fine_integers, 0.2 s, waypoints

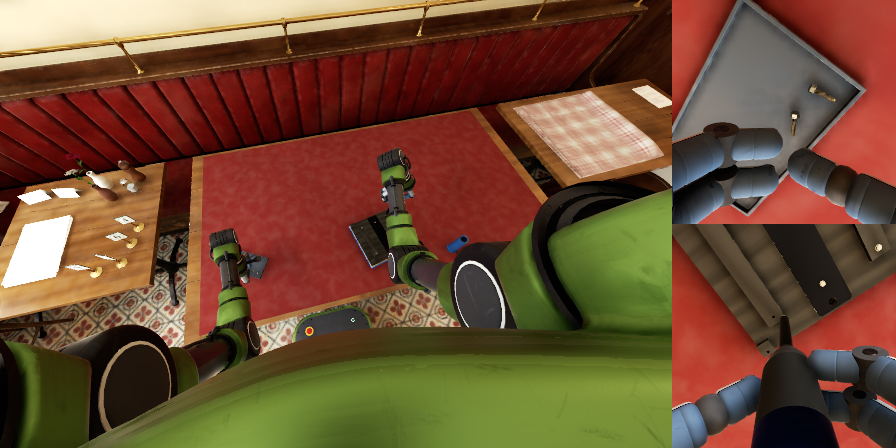R 535 -368 937, 0 5 -100, 28 96 5, 18, tips 0 -17 127, 12 20 131, -12 16 130. L 425 291 800, 16 3 -99, -99 -2 -16, 3, tips 0 11 130, 12 -10 130, -12 -10 130. Base. Camera 96 -15 1737, 43 -10 -90, -23 -97 0
53492,-36779,93663,-4358,-31039,-826,1849,0,-1728,12732,1152,2043,13086,-1152,1617,12964,42542,29122,79958,-21530,21043,-1412,327,0,1074,12966,1151,-955,13034,-1152,-972,13035,0,0,0

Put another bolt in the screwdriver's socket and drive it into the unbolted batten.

53829,-37755,93216,-4166,-31107,-213,374,0,-337,11936,1152,641,12379,-1152,616,12359,42514,29157,79951,-21651,21015,-1448,270,0,1082,12909,1152,-889,13113,-1151,-899,13082,0,13,1
